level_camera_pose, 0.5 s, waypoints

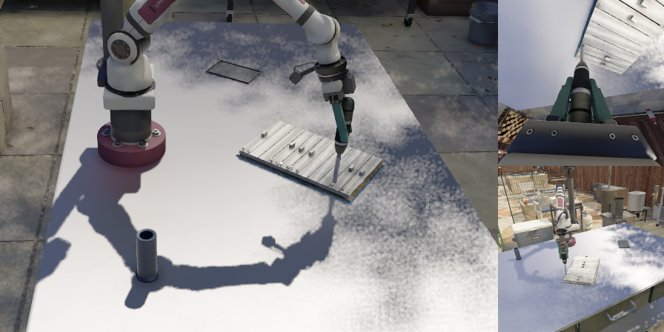R 268 752 1275, 33 94 -10, 29 0 96, 31. Camera 925, 4 56 83, 100 -7 0
R567688569533594490529500596031

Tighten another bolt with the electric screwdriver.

R567690569533594490529500596000
